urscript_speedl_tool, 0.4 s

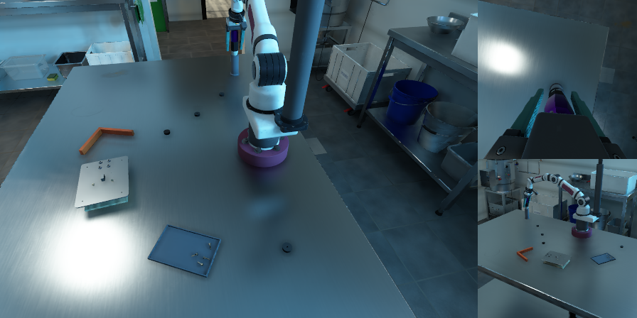R -21 456 1274, -7 97 25, 96 0 29, 56. Camera 588, 0 68 73, 100 0 0

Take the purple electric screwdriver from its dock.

speedl(in_tool([0.000, 0.000, 0.000, 0.00, 0.00, 0.00]), a=5)
rq_move(198)
